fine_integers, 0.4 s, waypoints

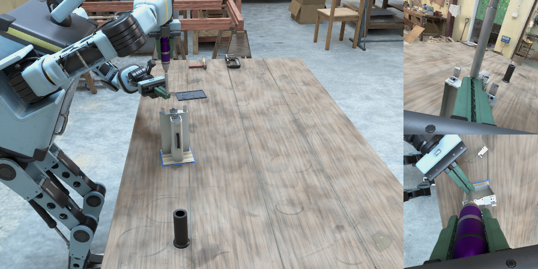R 453 8 382, -1 0 -100, 99 17 -1, 32. L 447 15 222, 57 -82 -6, -82 -57 0, 2. Base. Camera 533 -1383 831, 3 87 -49, 100 -4 -1
45296,782,38224,-20185,-23974,27,3199,44715,1536,22222,17039,-8845,15944,244,0,0,0

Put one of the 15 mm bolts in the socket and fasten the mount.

45305,817,37153,-20187,-24002,-132,26,44692,1536,22339,16994,-8843,15970,492,0,-52,-1
